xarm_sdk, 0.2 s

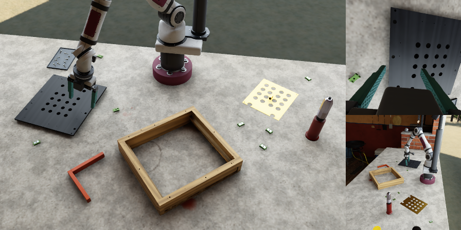R 277 -303 58, -5 -24 -97, -18 -95 25, 80. Camera 1135 169 966, -67 -10 -73, -15 99 0
arm.set_servo_cartesian([276.6, -303.1, 58.2, 165.6, 0.4, -11.0])
arm.set_gripper_position(850)

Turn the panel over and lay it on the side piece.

arm.set_servo_cartesian([276.8, -303.5, 43.6, 165.3, 0.2, -10.8])
